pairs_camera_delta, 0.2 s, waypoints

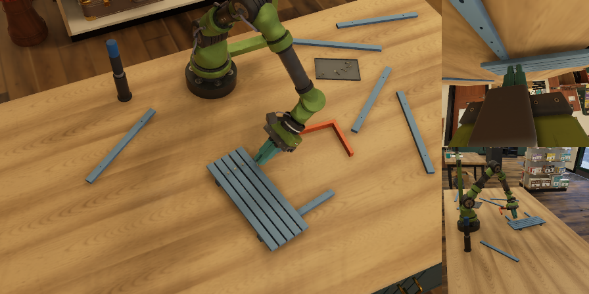R 114 33 1344, -58 71 40, 55 70 -44, 6. Camera 1171, -1 -57 -82

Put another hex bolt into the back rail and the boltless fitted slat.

position x=-8 y=-6 z=+5 rotation rx=+1.8 ry=-0.4 rz=+0.3 grip=+1
